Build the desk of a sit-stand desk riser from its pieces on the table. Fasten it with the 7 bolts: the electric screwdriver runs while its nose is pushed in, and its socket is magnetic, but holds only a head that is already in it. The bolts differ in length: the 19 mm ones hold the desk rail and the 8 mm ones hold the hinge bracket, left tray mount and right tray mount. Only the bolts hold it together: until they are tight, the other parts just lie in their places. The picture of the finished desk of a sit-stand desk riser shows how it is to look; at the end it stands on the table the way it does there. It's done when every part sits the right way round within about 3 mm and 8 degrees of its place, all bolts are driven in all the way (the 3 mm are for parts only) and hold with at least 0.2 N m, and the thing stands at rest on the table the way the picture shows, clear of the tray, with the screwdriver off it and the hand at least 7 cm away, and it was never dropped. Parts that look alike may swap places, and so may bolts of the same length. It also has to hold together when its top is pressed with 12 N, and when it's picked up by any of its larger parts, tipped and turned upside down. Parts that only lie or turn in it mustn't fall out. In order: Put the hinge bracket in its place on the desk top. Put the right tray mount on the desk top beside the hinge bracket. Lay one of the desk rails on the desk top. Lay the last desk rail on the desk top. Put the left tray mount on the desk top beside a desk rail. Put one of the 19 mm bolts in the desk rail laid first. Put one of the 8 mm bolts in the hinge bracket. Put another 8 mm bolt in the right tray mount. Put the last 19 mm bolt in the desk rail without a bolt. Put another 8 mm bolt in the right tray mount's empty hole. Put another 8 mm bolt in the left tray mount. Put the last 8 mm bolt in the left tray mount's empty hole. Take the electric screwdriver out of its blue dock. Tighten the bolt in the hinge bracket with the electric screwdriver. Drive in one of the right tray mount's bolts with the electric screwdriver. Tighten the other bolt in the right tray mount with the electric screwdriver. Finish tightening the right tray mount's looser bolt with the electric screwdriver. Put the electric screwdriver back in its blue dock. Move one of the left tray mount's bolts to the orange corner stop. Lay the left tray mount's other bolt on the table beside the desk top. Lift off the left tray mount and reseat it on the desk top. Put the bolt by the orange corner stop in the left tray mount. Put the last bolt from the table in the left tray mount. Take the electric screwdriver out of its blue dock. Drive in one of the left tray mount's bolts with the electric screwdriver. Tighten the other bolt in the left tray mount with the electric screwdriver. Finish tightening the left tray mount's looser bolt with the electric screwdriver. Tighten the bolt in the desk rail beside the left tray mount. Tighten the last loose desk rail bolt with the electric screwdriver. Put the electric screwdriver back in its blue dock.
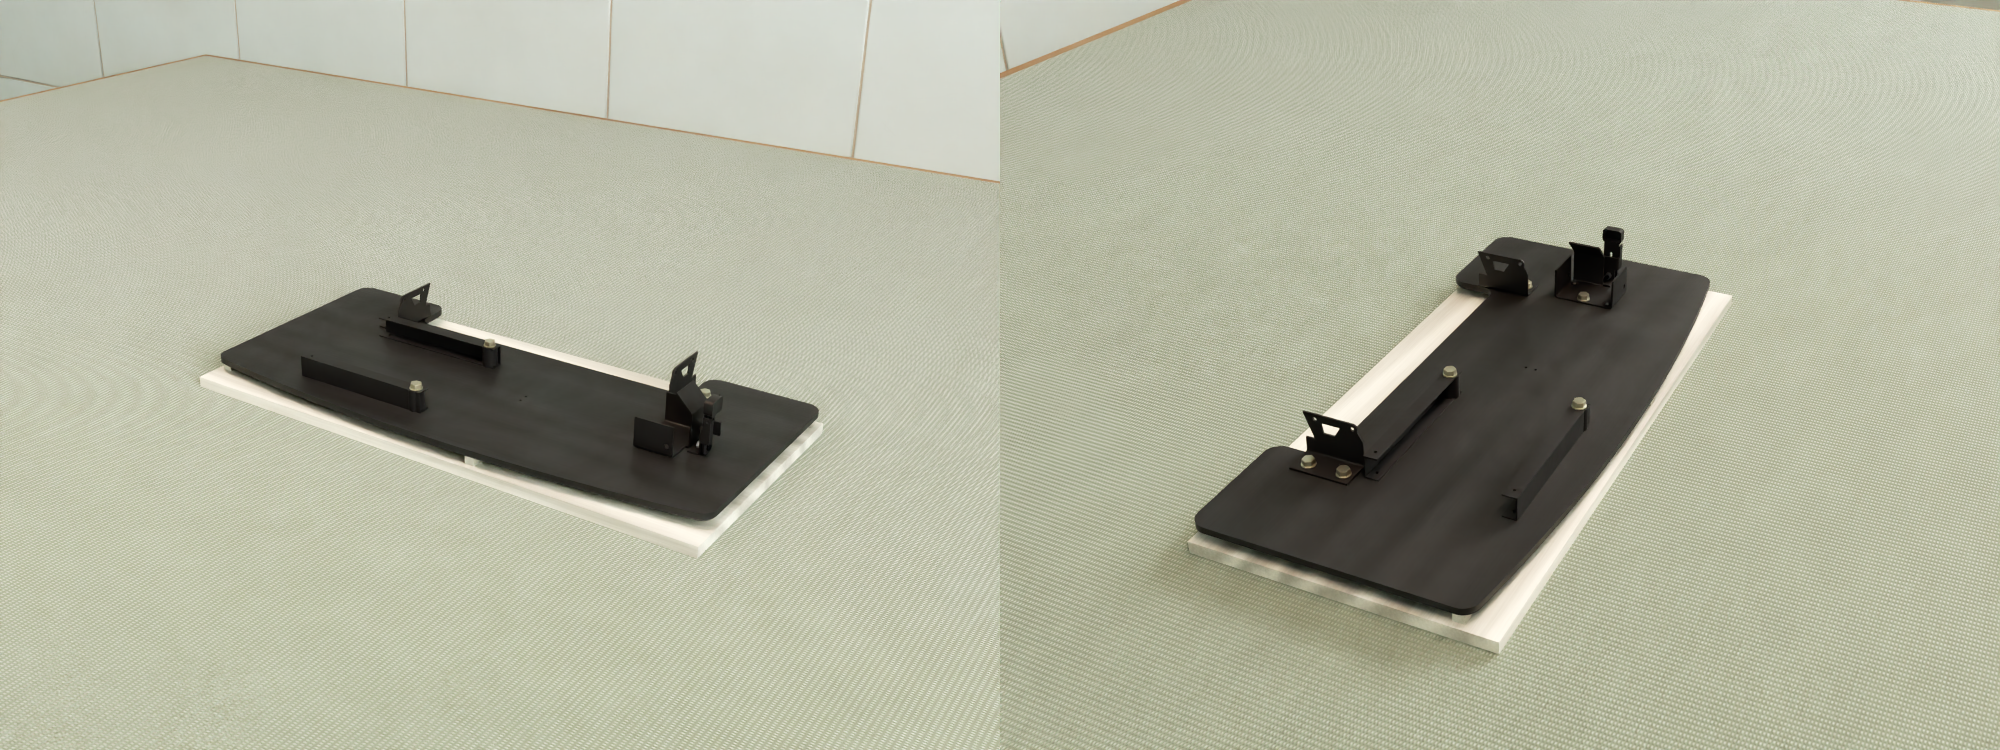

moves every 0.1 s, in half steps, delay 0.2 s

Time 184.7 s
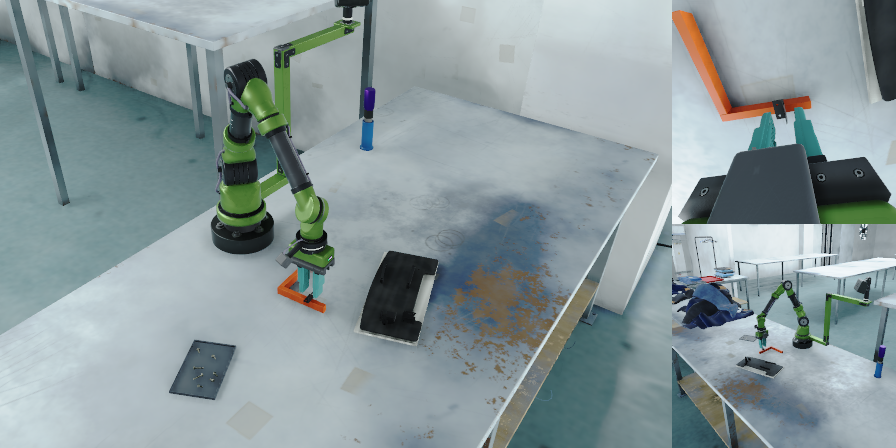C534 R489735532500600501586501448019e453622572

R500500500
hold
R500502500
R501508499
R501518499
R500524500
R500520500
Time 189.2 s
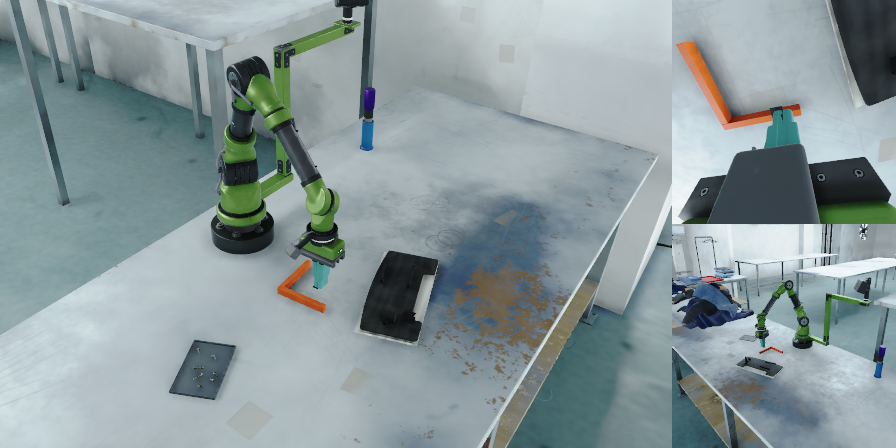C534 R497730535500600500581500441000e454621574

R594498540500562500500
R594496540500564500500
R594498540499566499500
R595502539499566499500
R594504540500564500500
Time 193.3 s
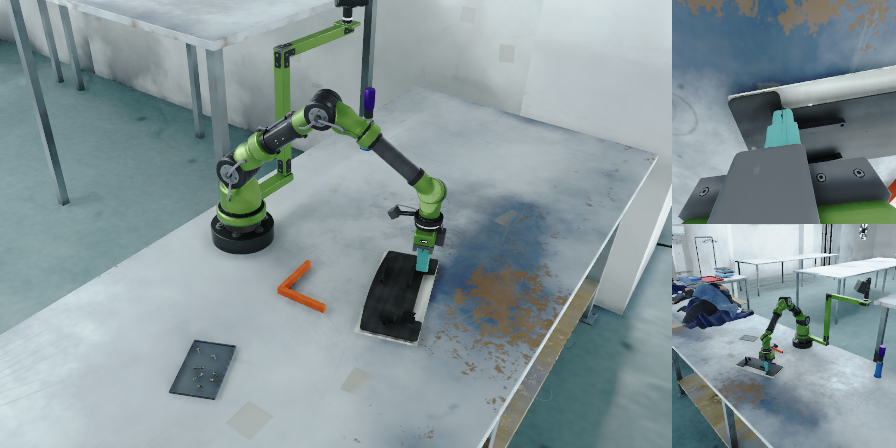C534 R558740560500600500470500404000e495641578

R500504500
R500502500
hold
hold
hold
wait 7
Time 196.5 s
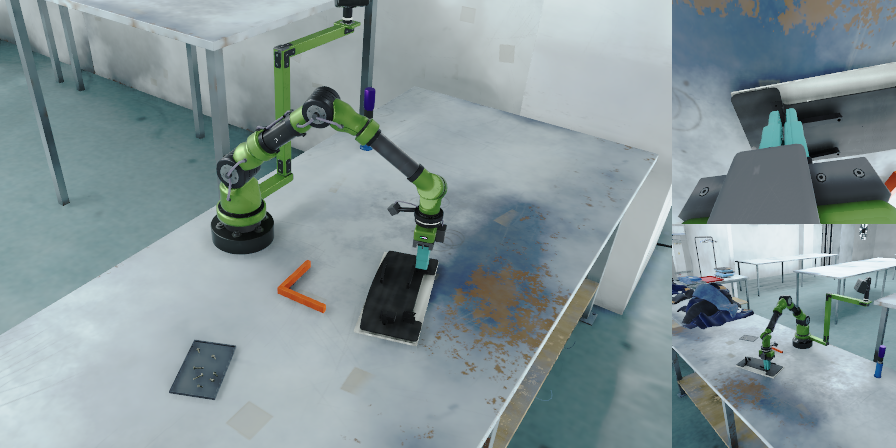C534 R558736561500600500470500405008e493639579

hold
hold
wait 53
R500498500500500500540
R500492500500500500540
R499484499500500500540
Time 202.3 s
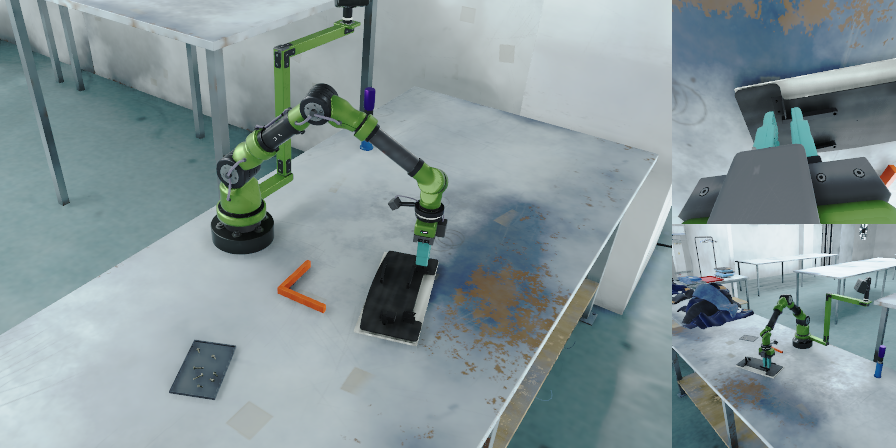C534 R558734561500600500470500405020e493638579

R493466496500500500540
R485448489500500500540
R467440477500500500540
R446444464500498500537
R433458455
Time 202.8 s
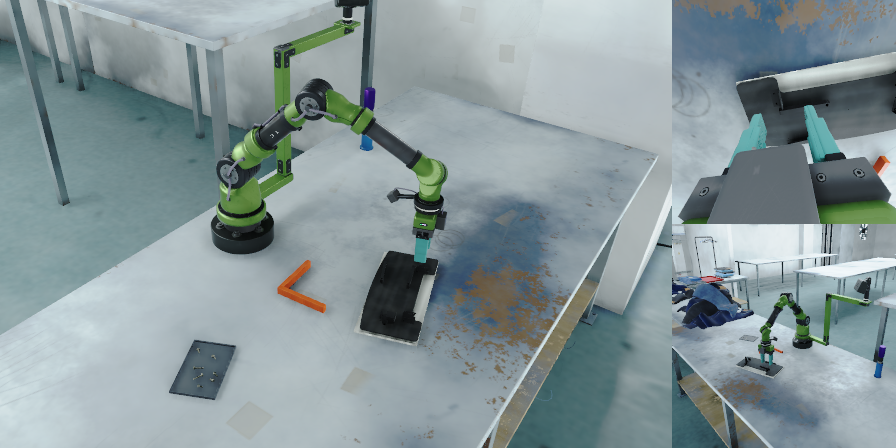C534 R556726559500600500470500405057e489635580

R423474448500498500500
R417488443500496500500
R414496440
R413500441500496503500
R414500440500494503500
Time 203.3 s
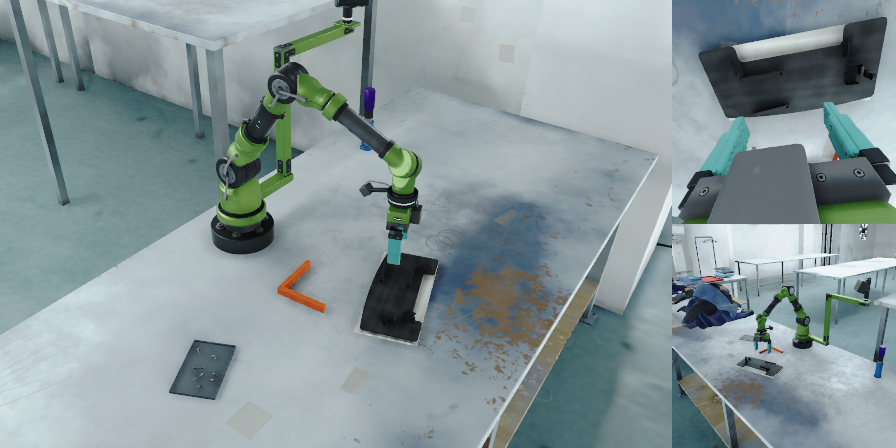C534 R538716547501600500473500404094e474626579

R413500441500494500500
R411500443500496500500
R411500443500496500500
R413502441500496500500
R414502440499496501500
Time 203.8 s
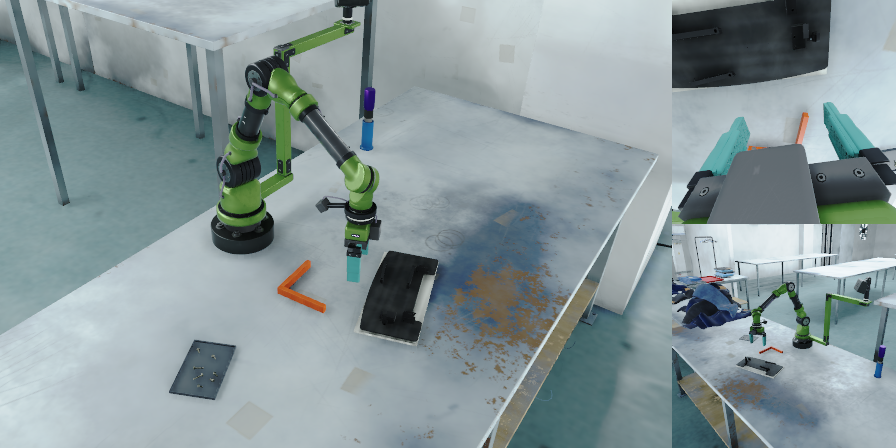C534 R513716530501600500477500403094e463622578

R415502438499496501500
R415500438500496500500
R414498440500496500500
R414498443499494501500
R413498444
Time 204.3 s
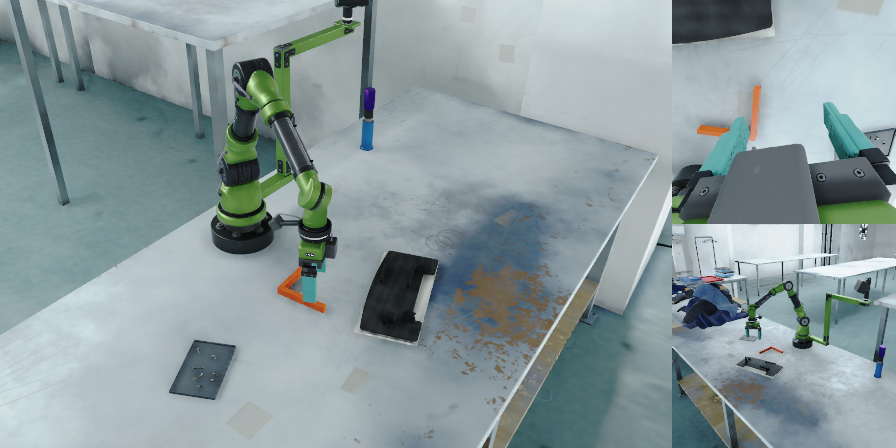C534 R489716514501600500481500402094e456622574

R414498443501496501500
R416498441501496501500
R417504443500496500500
R416510444
R418518444499498501500
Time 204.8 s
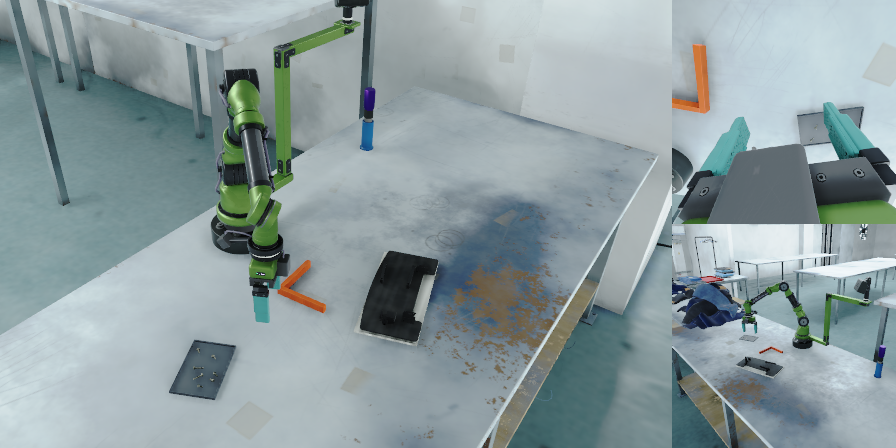C534 R465716498500600500486501401094e450624566

R426526445499498501500
R443538458
R462546473
R480538487
R493524496
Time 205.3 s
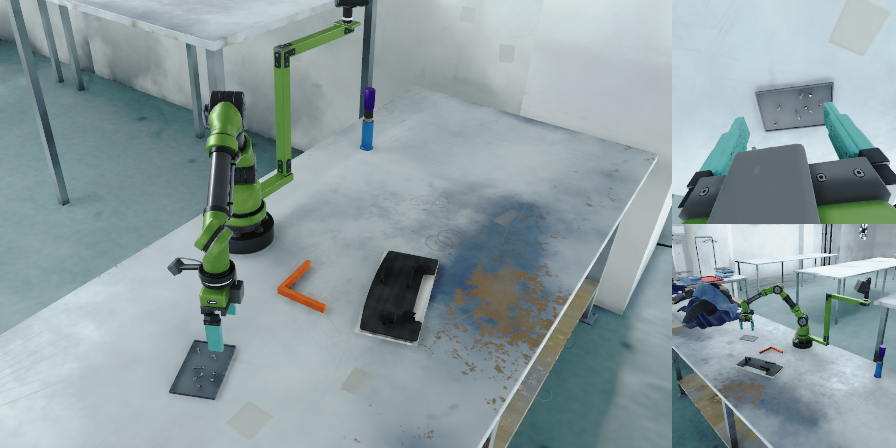C534 R444722484500600500488501401094e444632554

hold
hold
R501500499
R500500500500498500500
R500500500
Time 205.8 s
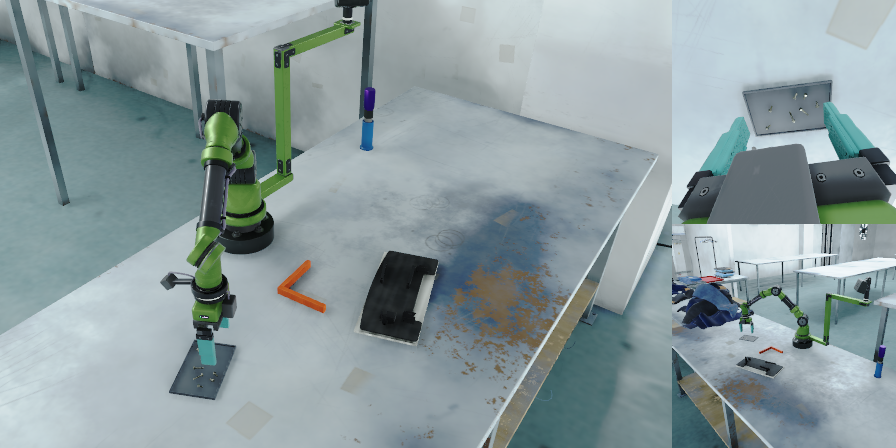C534 R441728482500600500488500401094e443634551

hold
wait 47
R499500499500500500460
R496496499501500501460
R487494499505498513460
R475496501511496529500
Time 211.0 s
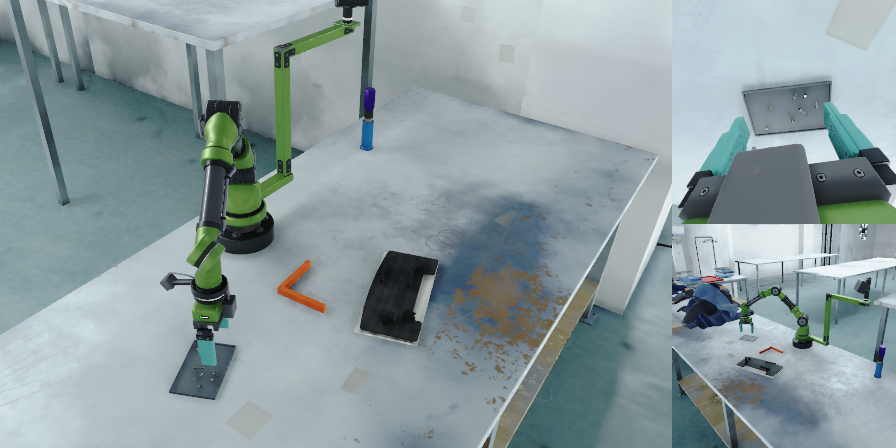C534 R441728482500600500488500401094e443635550

R463500501513492548460
R458502502511484567460
R460504499506476576463
R469510493499470575500
R477516487490462573500
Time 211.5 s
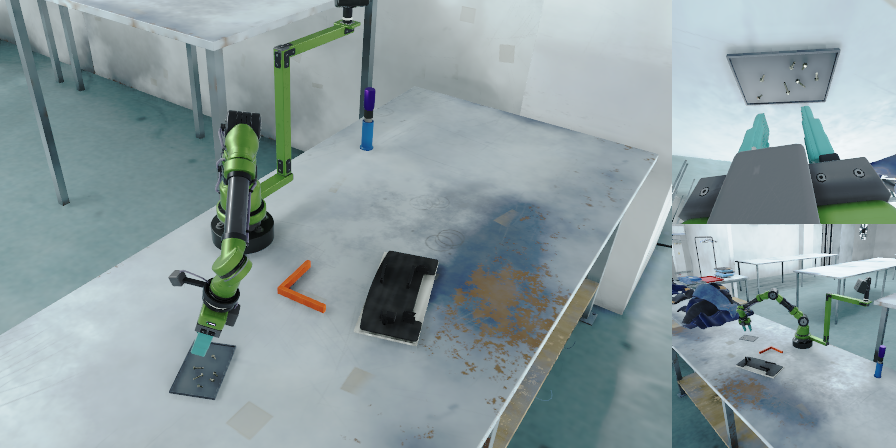C534 R433727482458591507496506400035e453639547

R491522481483454566500
R506526479478448556500
R516530480478444545500
R519534485483452530500
R514532494491474516500
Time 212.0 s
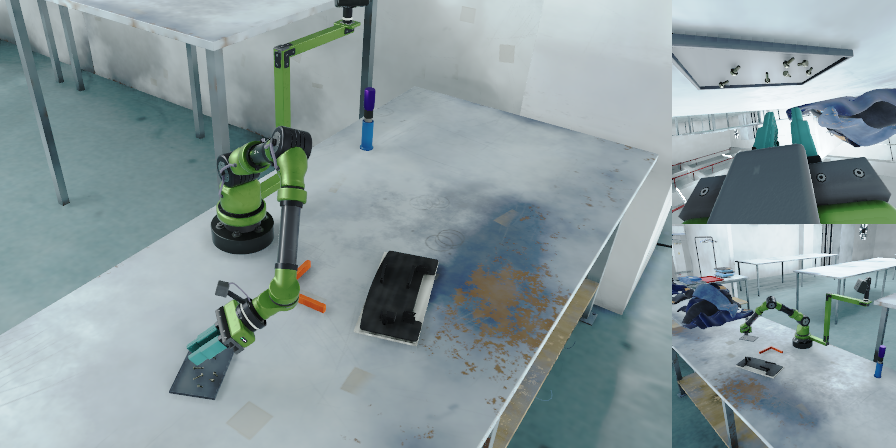C534 R430733477418549470534500406020e478649549

R504526498496490504500
R500518500
R501510501
hold
hold
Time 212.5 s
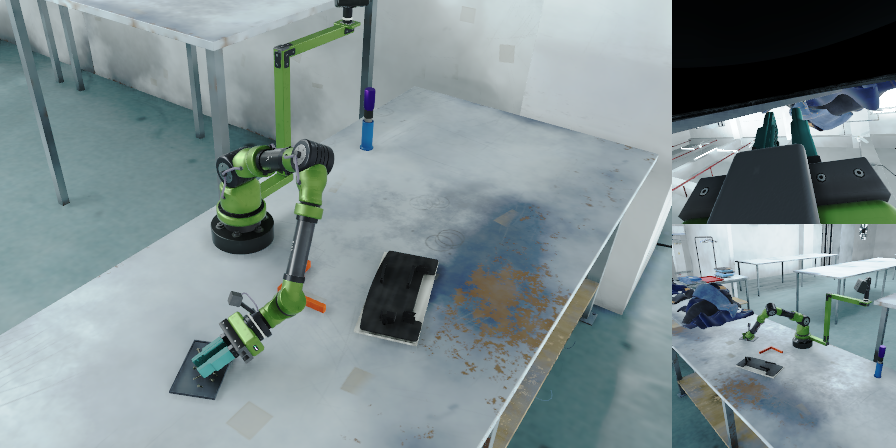C534 R432740476421538453551499414020e489658551

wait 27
R500500500500500500492
hold
hold
hold
hold
hold
hold
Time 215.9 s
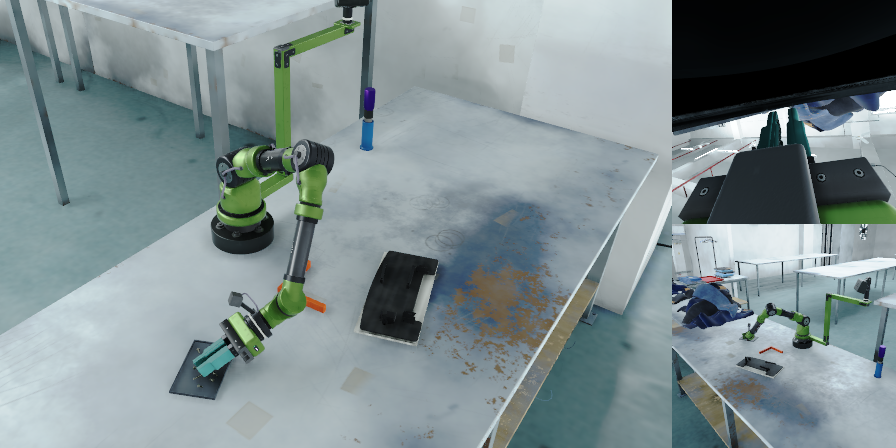C534 R432740476421538453551499414012e489658551

R499502499
hold
R499504499
R500506500
R500508500
R500510500
R500508500
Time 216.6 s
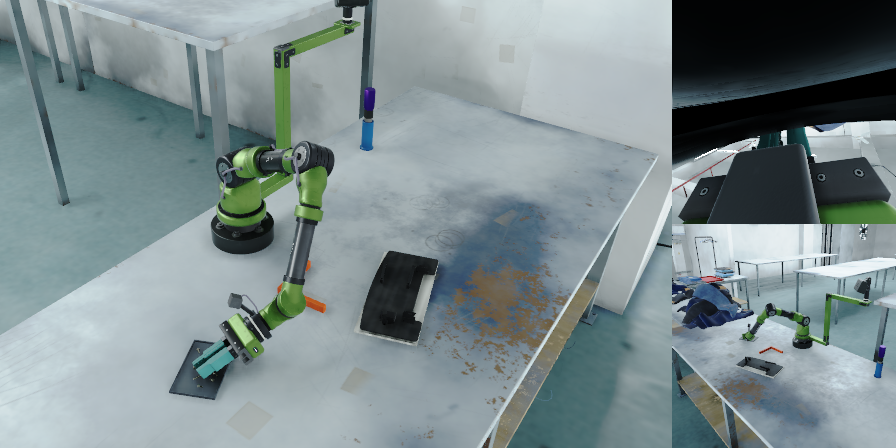C534 R432741476421538453551499414012e489659551

R500506500500500500488
hold
hold
hold
hold
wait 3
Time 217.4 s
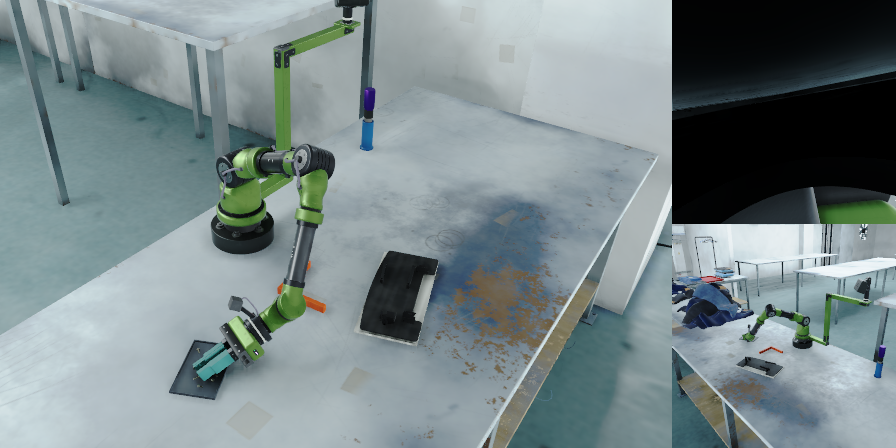C534 R432742476420538453551499414012e490660550

hold
hold
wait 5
Re527520514
hold
hold
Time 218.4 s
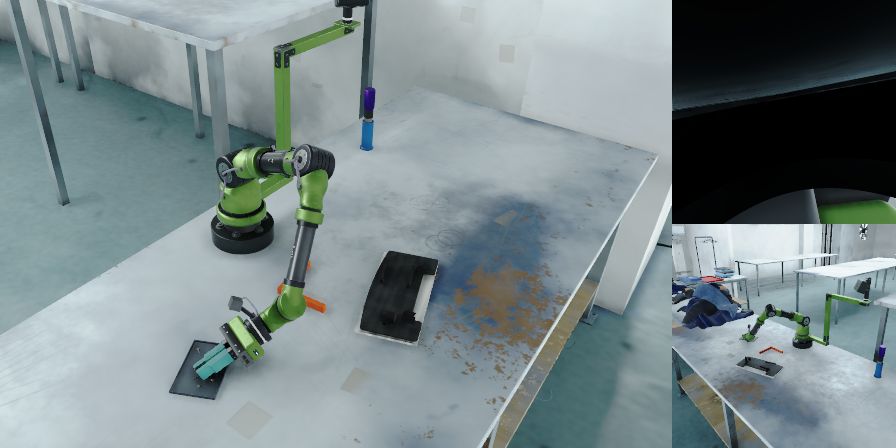C534 R432742476420538453551499414006e490660550

hold
hold
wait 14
R500498500
R500494500
R500484500
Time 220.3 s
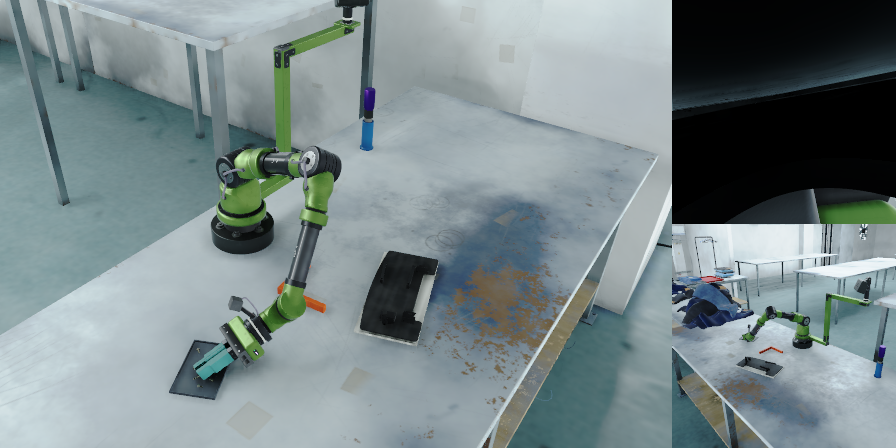C534 R432742476420538453551499414006e493663552

R501466501
R510450507500500497500
R526436522498502493500
R545434536498502487500
R563450547499502480500
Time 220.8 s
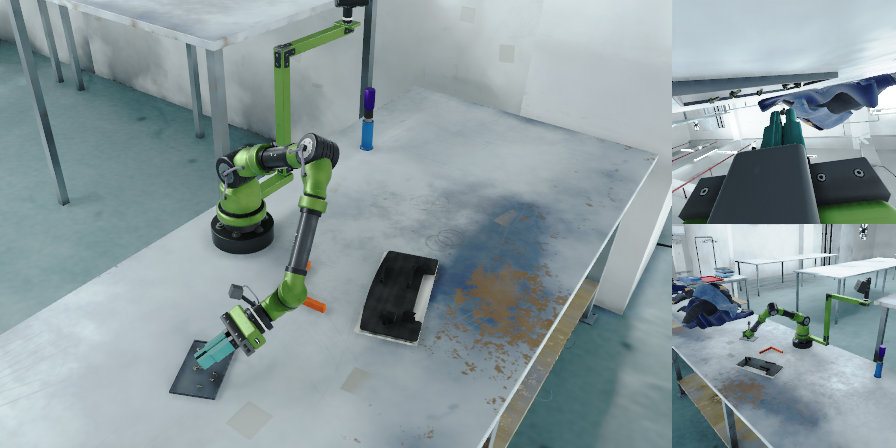C534 R434734477421539453551498414006e492656555

R574470555499504472500
R576486559499508463500
R577498561500510459500
R577502561501510455500
R579502562502512453500
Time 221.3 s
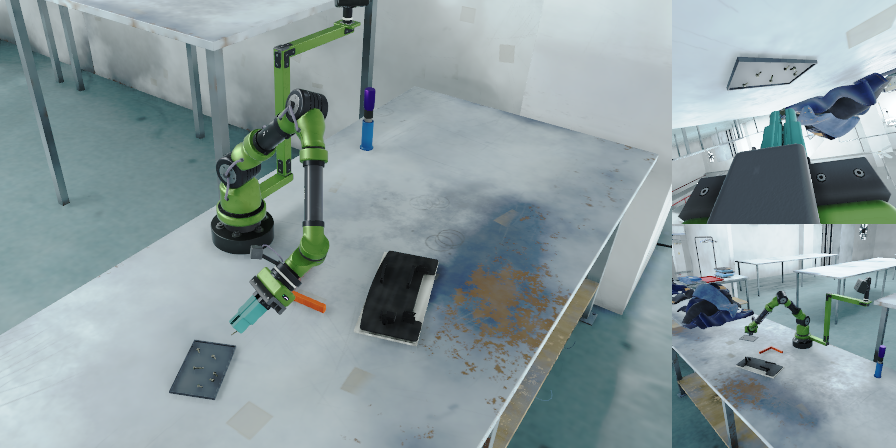C534 R452724491432558455545484412006e486637570

R580500563502514453500
R582500565504514455500
R580500563507516454500
R580500563509518454500
R580500563511518456500
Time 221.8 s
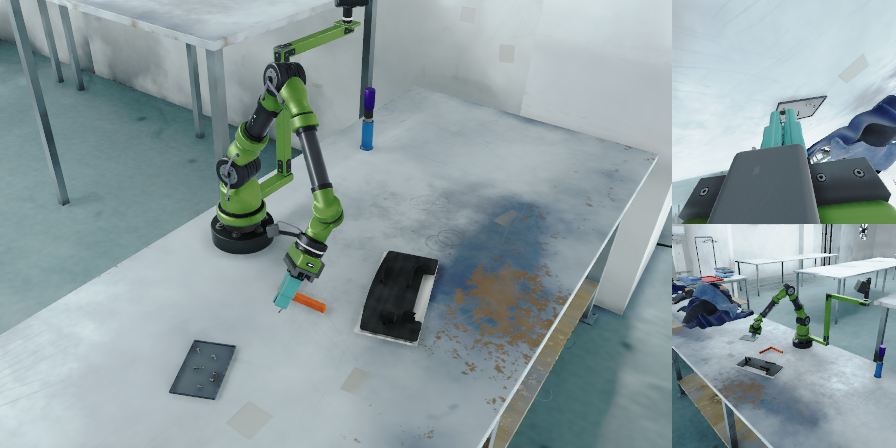C534 R474723508458583462524470408006e473625581

R580498563511518456500
R582500562512520457500
R580500560517520458500
R580502560517520458500
R582504562517520461500
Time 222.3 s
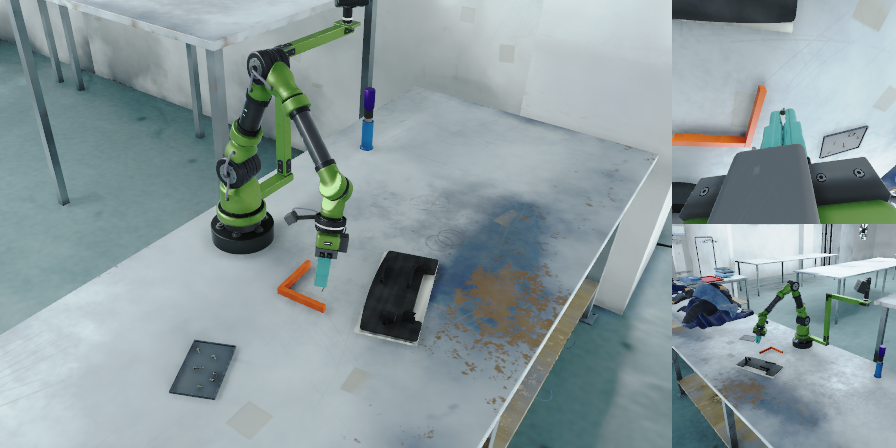C534 R497723526490597476496476403006e464620586

R583506560518518465500
R582508559517516470500
R576512559515512475500
R567524554511508483500
R554542545507506490500
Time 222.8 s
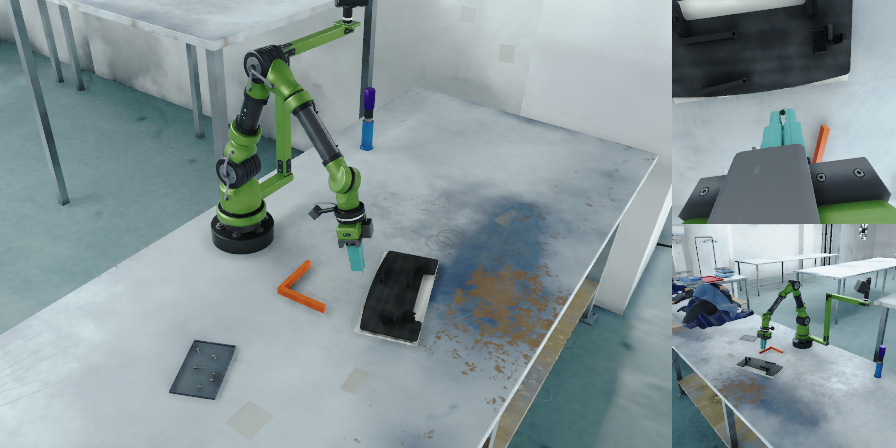C534 R519724542519598491474496403006e462619588

R538548532504504493500
R521538519
R506524505
R501512501
R500506500
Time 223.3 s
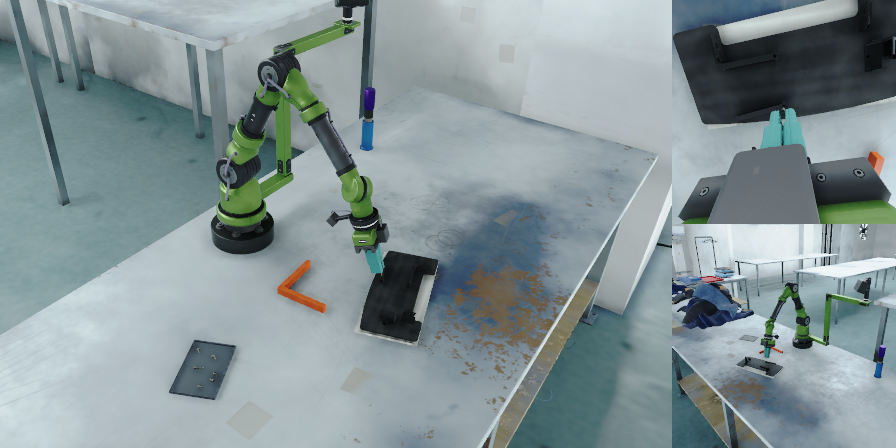C534 R530734551527596494471502404006e470622585

R499502499
hold
hold
hold
hold
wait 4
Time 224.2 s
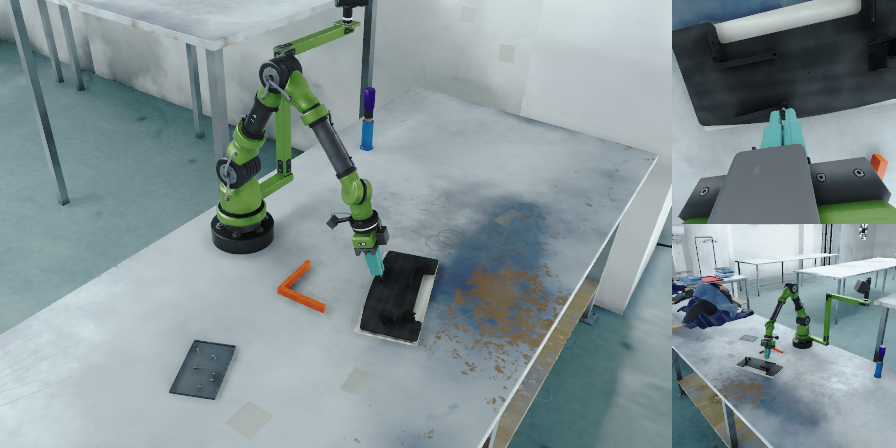C534 R530736551527596494471502404006e471623584

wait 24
R501502499
hold
R501500499
hold
R500502500
hold
R500504500
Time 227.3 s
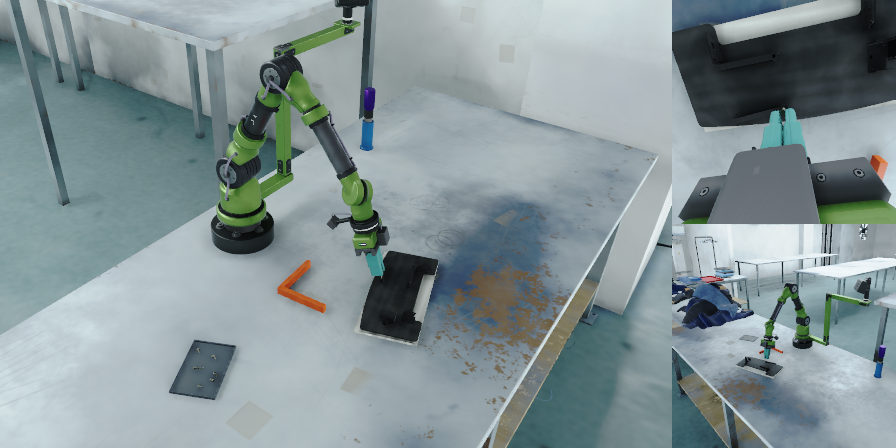C534 R530736551527596494471502404006e471623584

R500504500
R500504500
hold
R500504500
R500508500
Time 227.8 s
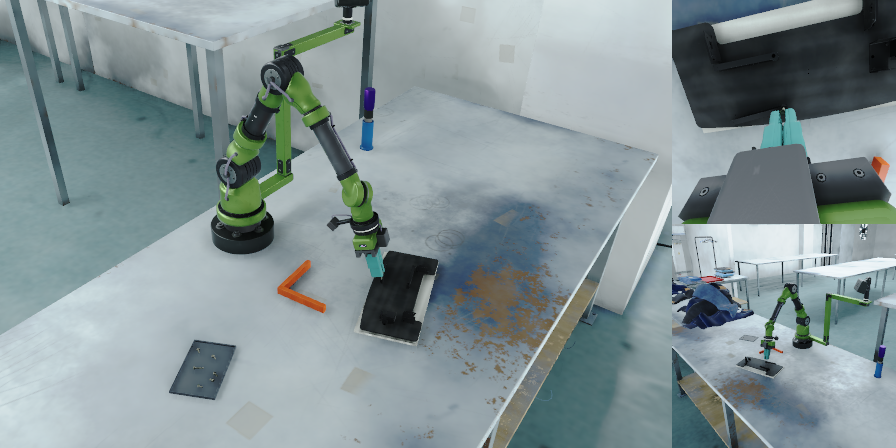C534 R530737551527596494471502404006e472623584

R500508500
R500508500
R500506500
R500504500
R500504500
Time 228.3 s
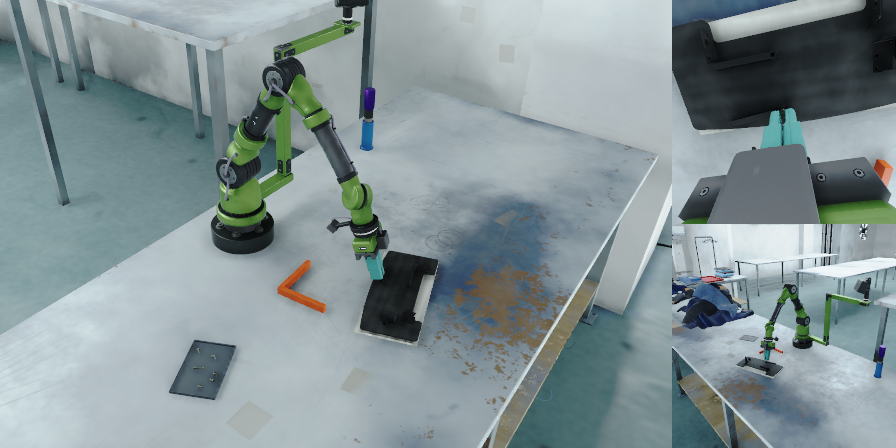C534 R530739551527596494471502404006e473624583

R500504500
hold
hold
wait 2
Re497502489
hold
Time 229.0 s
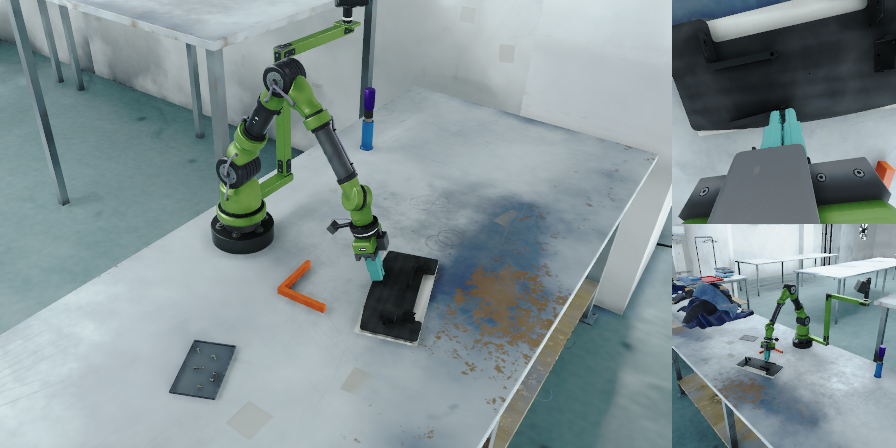C534 R530739551527596494471502404006e473624582

R500502500
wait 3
R500500500501500501515
R500500500501500501506
R500500500
hold
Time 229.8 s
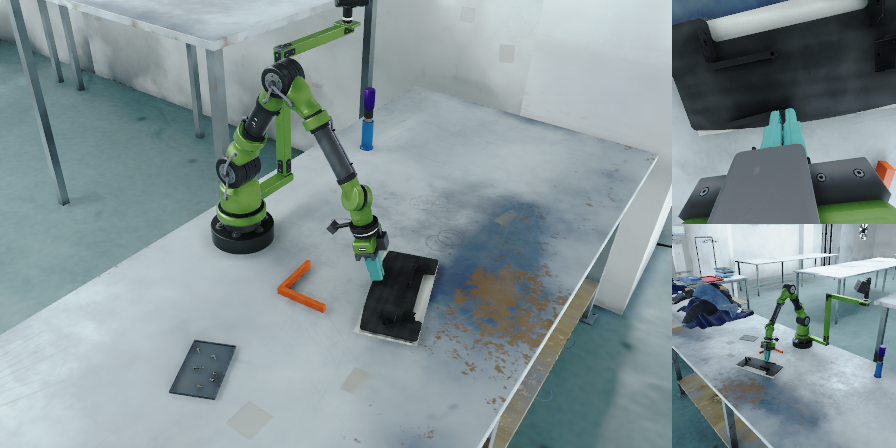C534 R530739551526596495471503404006e472624581

hold
hold
hold
hold
hold
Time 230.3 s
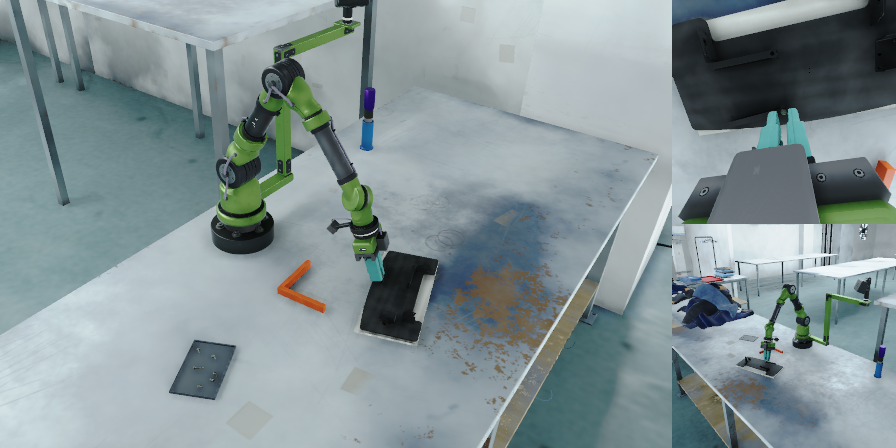C534 R530739551526596495471503404012e473624581

R500498500
R500492500
R500480500
R501472499500500500520
R501474499
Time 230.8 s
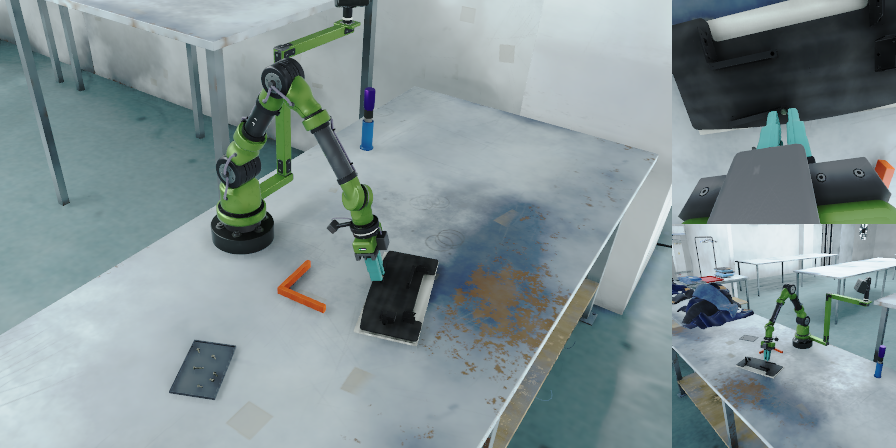C534 R530739551526596495471503404012e472624581

R500482500
R500490500
hold
hold
hold
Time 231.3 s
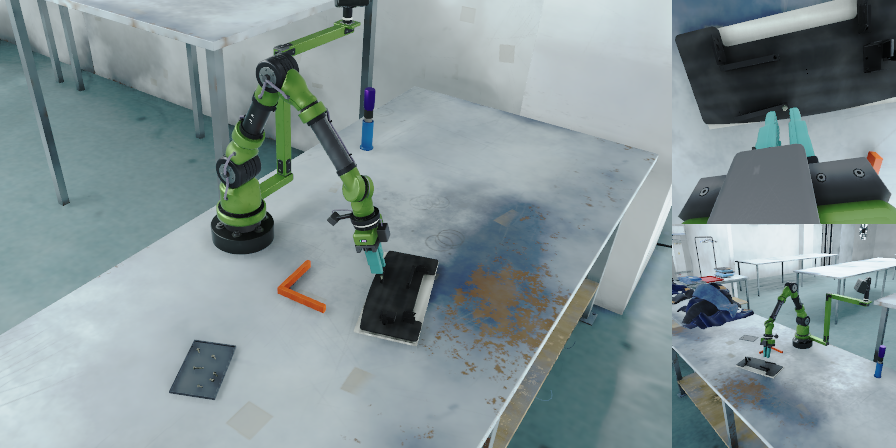C534 R530733551526596495471503404023e469622584

hold
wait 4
Re494500492
hold
hold
hold
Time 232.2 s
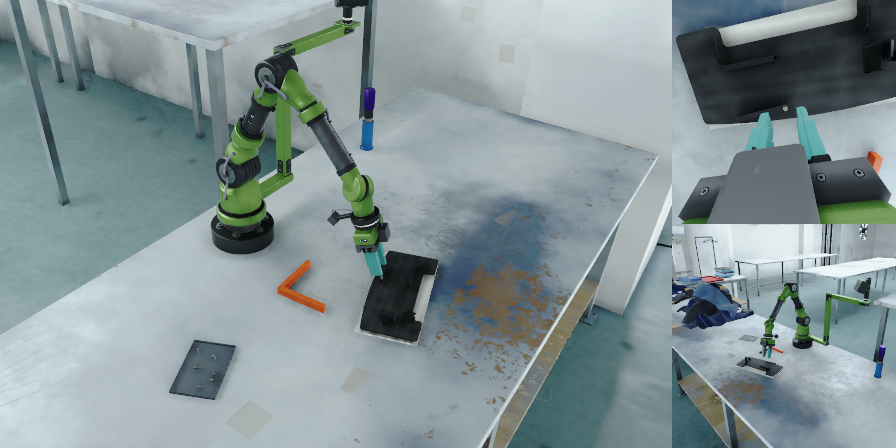C534 R530733551526596495471503404032e469622583

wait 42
R500498500500500500488
R499492499
R494482497499502499500
R487468491500506497500
R472460480503514497500
R450460465503528494500
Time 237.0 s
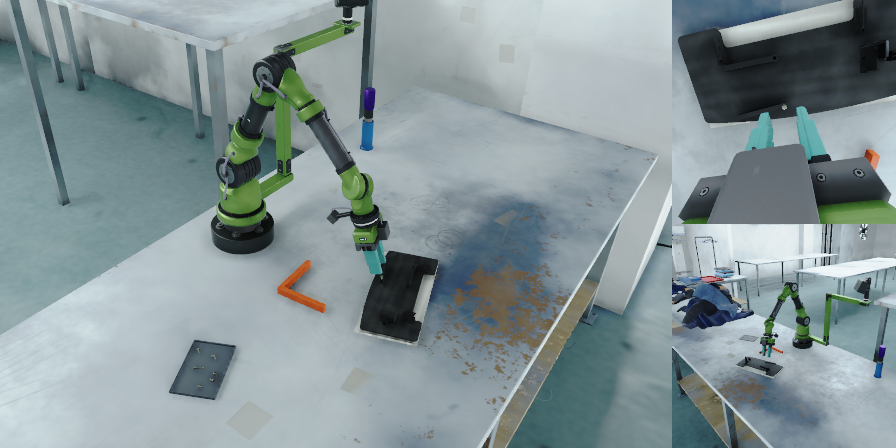C534 R529731551527596494470503405026e467621584

R436468454505544488500
R429478448508560483500
R424488446510572477500
R423494451514582470500
R424496452517584467500
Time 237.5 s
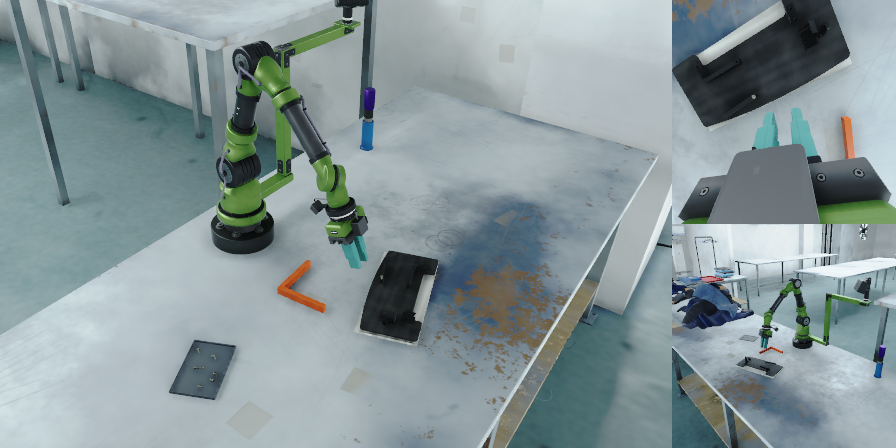C534 R515722541533594488441511420020e455617589

R429498451521582465500
R433500452523580464500
R436500454524578459500
R436500454525576455500
R433502452528574452500
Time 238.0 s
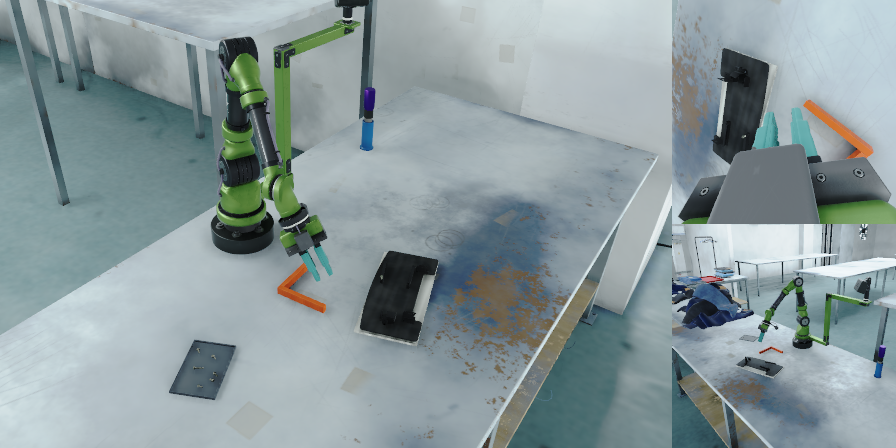C534 R495721527546584473411544488020e447615592

R433502449530572449500
R433500449532568448500
R433500449535566445500
R433498449537564442500
R433498452539560440500
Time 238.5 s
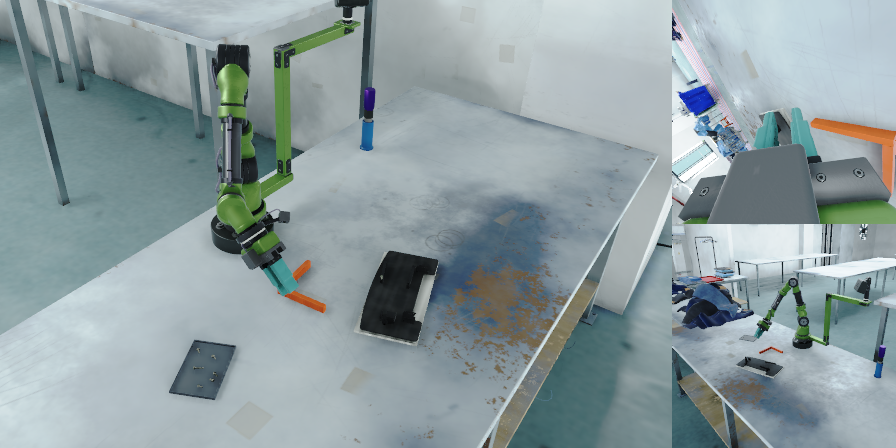C534 R476721514558569457456571555020e445617583

R434500453540556439500
R433506452540552436500
R429512451540548436500e481548417
R427520449536542441500e495560411
R432532453529532451500e495570411
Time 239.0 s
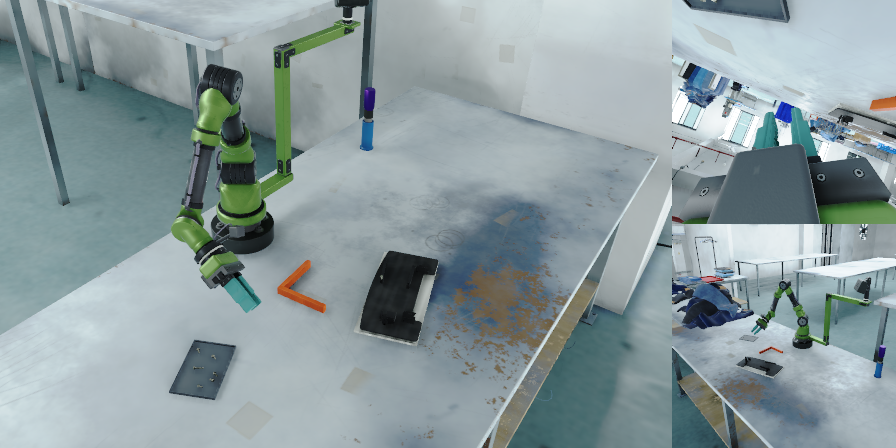C534 R457721500566551445534545582020e440624565

R442546460523522464500e491578415
R458562472515514475500e497582424
R475564483507508487500e502576439
R490544493
R497524497
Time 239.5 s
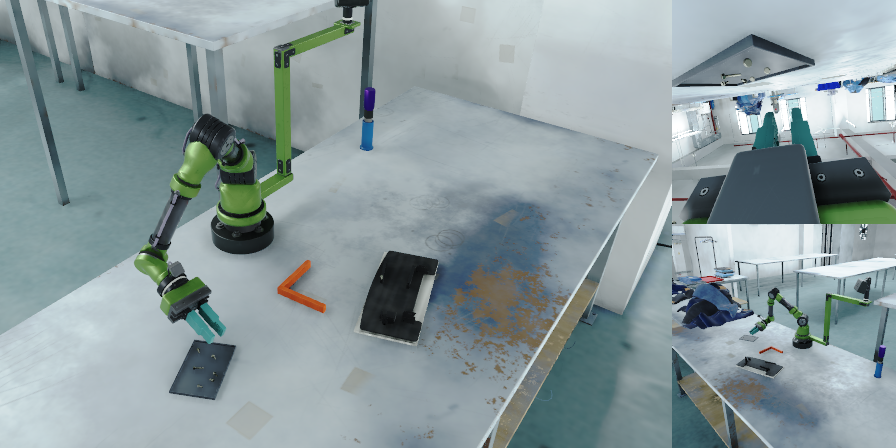C534 R440732489569538438566502575020e438644542

R500512500500500500500
R501508501
hold
hold
hold
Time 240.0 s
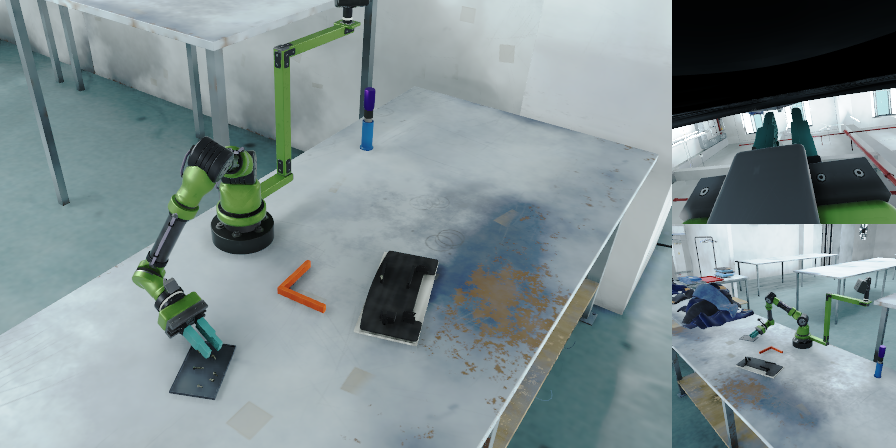C534 R439739488569537438567499574020e437651537

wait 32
R500500500500500500492
hold
R499502501
R499504501
R499506501
R500508500
